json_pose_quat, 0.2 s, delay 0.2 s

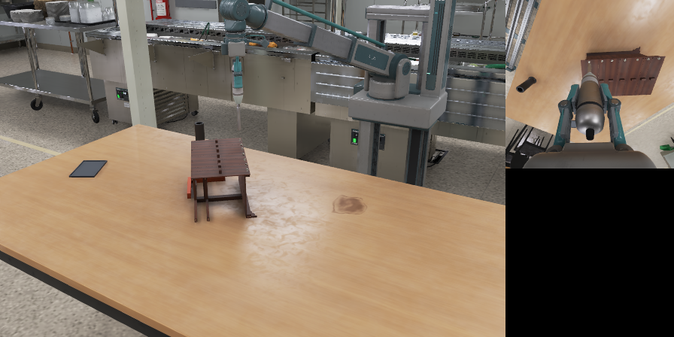R 821 -239 361, 0 1 -100, 78 63 0, 34. Base. Camera 2148 689 763, -76 -51 -40, -54 84 -3
{"arm": {"position": [0.821, -0.239, 0.361], "rotation": [0.001, -0.432, -0.902, -0.003], "gripper": 0.034}, "base": [0.000, 0.000, 0.000]}

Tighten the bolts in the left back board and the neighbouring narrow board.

{"arm": {"position": [0.821, -0.240, 0.347], "rotation": [0.005, -0.432, -0.902, -0.004], "gripper": 0.000}}
